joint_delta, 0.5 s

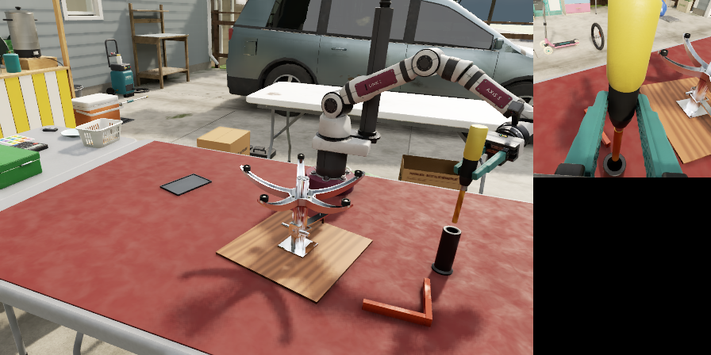R joints -71 53 65 -104 115 -96, 357 357 256, 77 -55 -33, -58 -81 0, 29. Camera 1217 218 557, -86 -32 -40, -36 93 3

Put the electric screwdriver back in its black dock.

R501509503506489516471
